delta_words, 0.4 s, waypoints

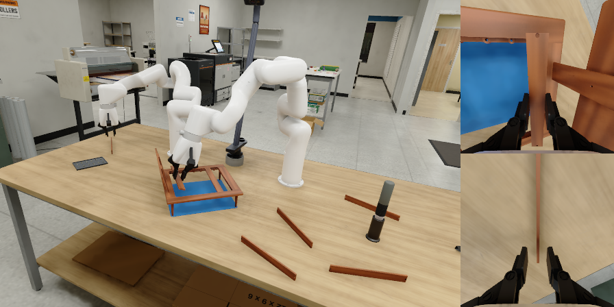R -694 573 1617, 1 100 0, -93 1 -37, 30. L -175 519 1012, -29 95 -15, -90 -32 -30, 24. Camera 646, 2 38 92, 100 -5 0

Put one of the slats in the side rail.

R left 1 down 8 away 1 tipleft 1 L right 0 close 4
